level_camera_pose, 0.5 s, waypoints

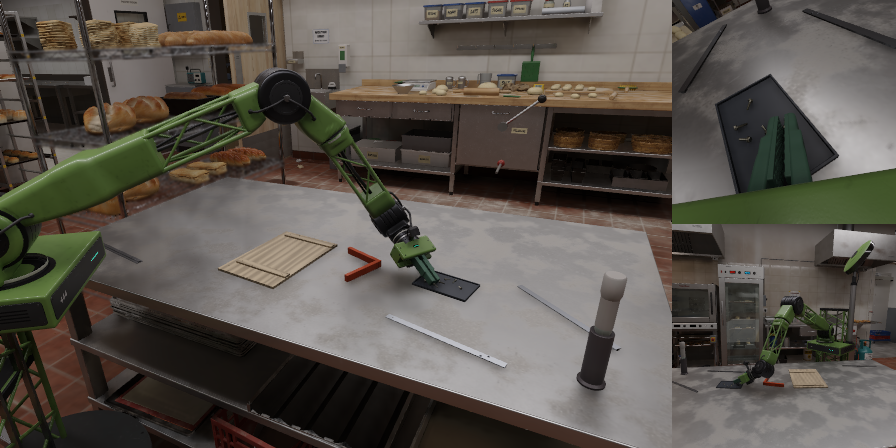R 244 591 1016, 43 48 -76, -87 0 -49, 5. Base. Camera 601, -1 38 93, 100 3 0
R561648504543548424413500451005 B500500500

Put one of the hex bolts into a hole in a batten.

R561641504543557429416497446000
